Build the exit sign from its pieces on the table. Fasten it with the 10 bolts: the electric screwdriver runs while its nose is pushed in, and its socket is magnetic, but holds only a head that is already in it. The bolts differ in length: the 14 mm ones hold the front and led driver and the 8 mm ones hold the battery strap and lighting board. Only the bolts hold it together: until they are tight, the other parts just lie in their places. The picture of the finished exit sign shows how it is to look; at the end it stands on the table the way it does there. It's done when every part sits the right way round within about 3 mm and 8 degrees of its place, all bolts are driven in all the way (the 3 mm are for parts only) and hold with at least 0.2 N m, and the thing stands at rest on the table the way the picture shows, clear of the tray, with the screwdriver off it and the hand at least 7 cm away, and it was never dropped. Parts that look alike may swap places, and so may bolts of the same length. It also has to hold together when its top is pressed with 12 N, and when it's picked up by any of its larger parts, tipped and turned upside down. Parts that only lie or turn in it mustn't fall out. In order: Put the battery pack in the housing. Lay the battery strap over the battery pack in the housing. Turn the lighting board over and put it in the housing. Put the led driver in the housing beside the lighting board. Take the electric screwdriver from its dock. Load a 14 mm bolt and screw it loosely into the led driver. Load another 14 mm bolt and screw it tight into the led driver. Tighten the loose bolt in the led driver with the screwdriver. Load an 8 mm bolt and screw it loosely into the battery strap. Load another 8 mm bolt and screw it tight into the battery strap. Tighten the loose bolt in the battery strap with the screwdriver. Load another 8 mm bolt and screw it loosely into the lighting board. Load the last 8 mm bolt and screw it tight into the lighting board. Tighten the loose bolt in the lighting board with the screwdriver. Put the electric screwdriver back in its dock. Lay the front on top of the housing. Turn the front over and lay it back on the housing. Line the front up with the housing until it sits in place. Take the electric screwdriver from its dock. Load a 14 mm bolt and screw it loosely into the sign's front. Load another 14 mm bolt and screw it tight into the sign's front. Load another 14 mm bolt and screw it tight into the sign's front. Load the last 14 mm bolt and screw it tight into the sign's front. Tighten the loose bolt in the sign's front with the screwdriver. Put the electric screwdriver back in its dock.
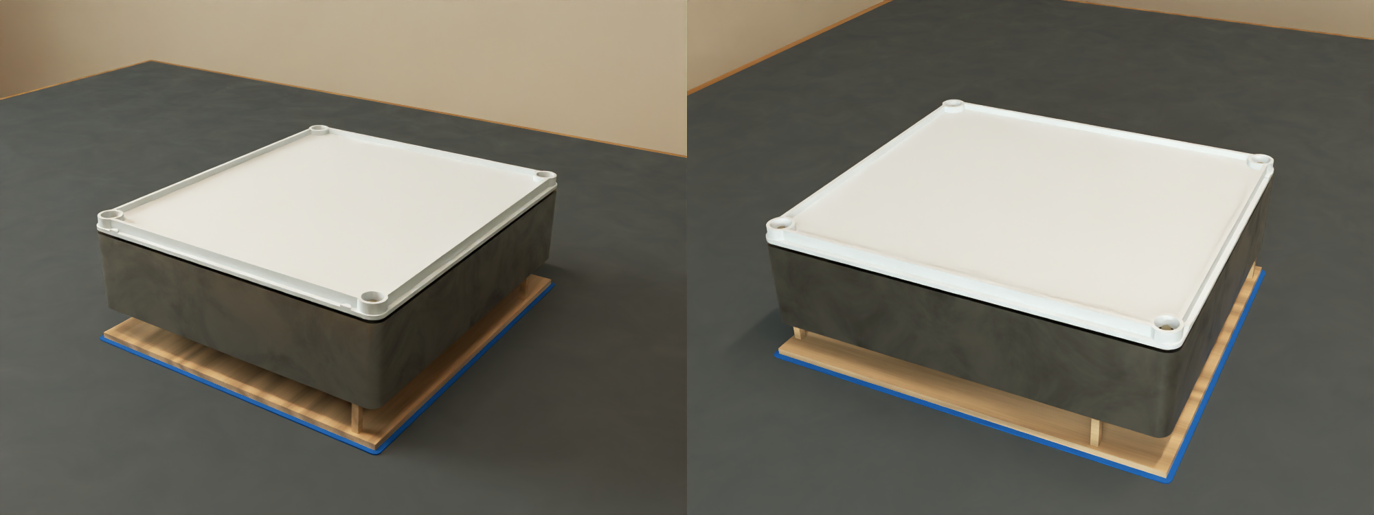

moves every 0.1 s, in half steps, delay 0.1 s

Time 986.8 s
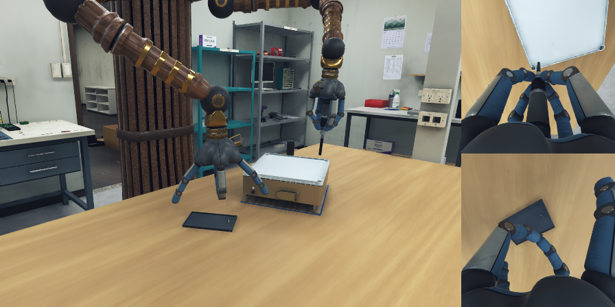C514 R496585462509600503515502401000t500492662i631500669m500508662r370500669e405457447 L589546545495600498401494486022t500520677i519497677m496478677r478503678e599413631

R494468529514478468500e427498506 L401476467493462523500
R494474531512478467500 L402476465493462523500
R494476529512480467500 L406476465493462523500
R494476529514480468500 L407476468495462526500m503534476
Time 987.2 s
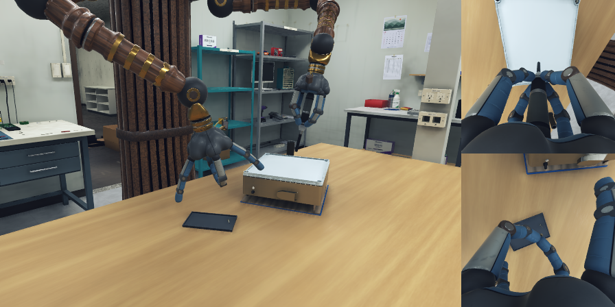C514 R495578469530594515532506405000t500492662i631500669m500508662r369500669e388455448 L567541536480597489412477459022t500520677i519497677m496478677r478503678e599416631

R494472528514478468500 L407474472495462526500
R495472526514478468500 L407476472493462523500
R493474525514478468500 L405478471493462523500
R492474527514478468500 L403478469493462523500
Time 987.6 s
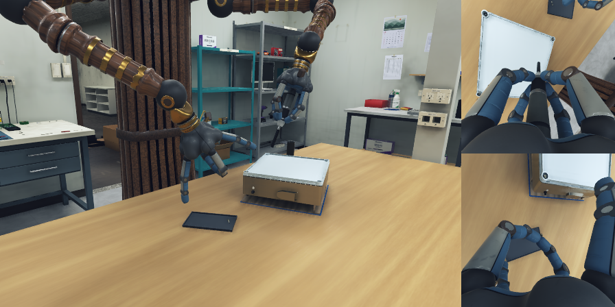C514 R495572475547583531548505413000t500493662i631500669m500508662r369500669e374458452 L546536529468592478433461437022t500520677i519497678m496478677r478503678e599419631

R496474528512480467500 L404476465493464523500
R498474530512480467500 L408478462493466521500
R502474533514478468500 L414480461493470519500
R502474531514478468500 L429482460494480513500t501477486
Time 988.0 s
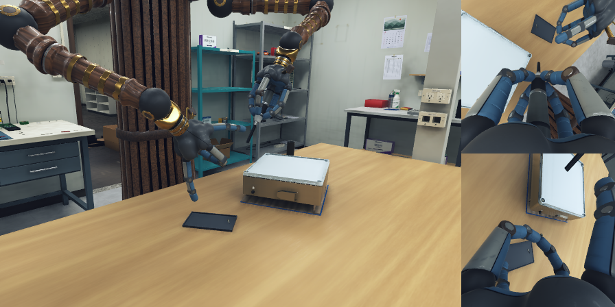C514 R494566481559566547562499422000t500493662i631500669m500508662r369500669e360472464 L525531520461585464460449424022t500520677i520497677m496478677r478503678e599423627

R502474529514478468500 L443484458497490508500t501477486
R500476530514478470500 L451488459
R500478528512480473500e514546530 L455492462t501477485
R499482522509486479500 L464494469498500500500t501477485
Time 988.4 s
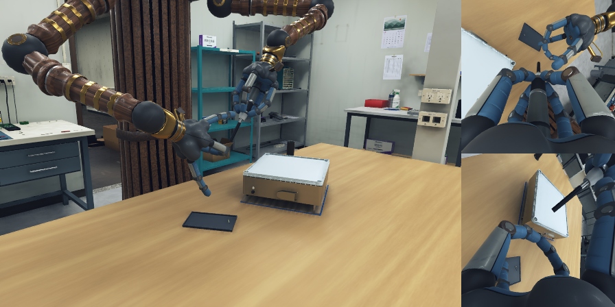C514 R495559488563546562573491433000t500493662i631500669m500508662r369500669e358487476 L513529510460582460468446422022t500520678i520497678m496478677r478503678e597429618

R500490516506492487500 L475496477t501477485
R501494510503496494500 L484494484t501477485
L491494491t501477485
L496496497t501477485
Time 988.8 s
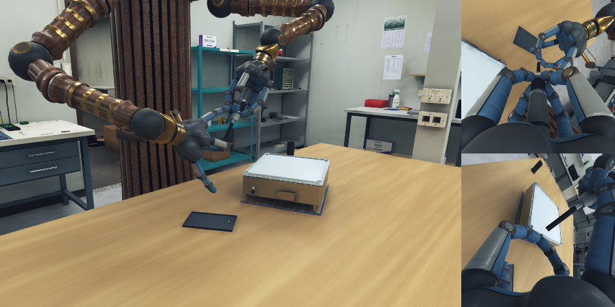C514 R495557490563538567576486436000t500493662i631500669m500508662r369500669e359492480 L508528504460582460468446422022t500520677i520497678m496478677r478503678e595431610

Lt501477485
Lt501477485
Lt501477486
Lt501477486
Lt501477485
Lt501477485
Lt501477485
Lt501477486
Lt501477486
Lt501477485
L498500502498502498500t501477485
L496504499499506496500t501477485
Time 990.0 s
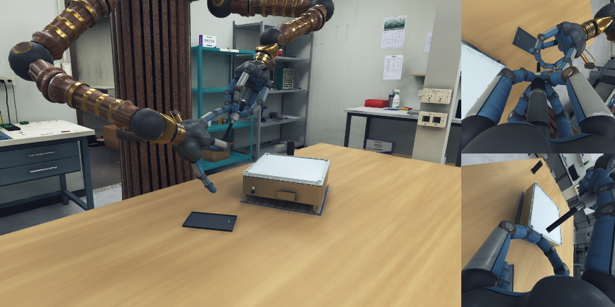C514 R495557490563538568576487436000t500493662i631500669m500508662r369500669e359492480 L508528504460582459467446423022t500520678i520497678m496478677r478503678e595432609

L494508499497508494500t501477486r535499476
R500496502 L494508499497506494500t501477486i466502475
L496508499t501477485
L496506497t501477485
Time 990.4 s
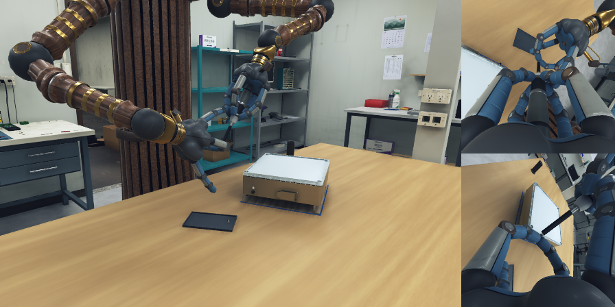C514 R495557490563538568576487436000t500493662i631500669m500508662r369500669e359492480 L507531503461583460461446425022t500520678i520497678m496478677r478503678e594432607

L496504499t501477485
Rm500498499 L496504501t501477485
L498502502t501477485
L500500502500502500500t501477485e497492492
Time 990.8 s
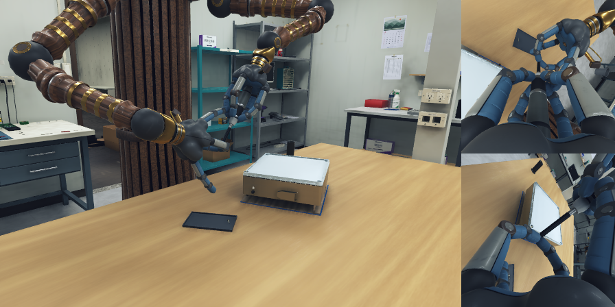C514 R494557490563538567576487436000t500492662i631500669m500508662r369500669e359492479 L506532502461583460462446425022t500520677i520498677m496478677r478503678e594433606

L500496502498504498500t501477485
L499496504495510493500t501477485
R501498506 L499498504491518491500t501477486
L499498504489522489500t501477486
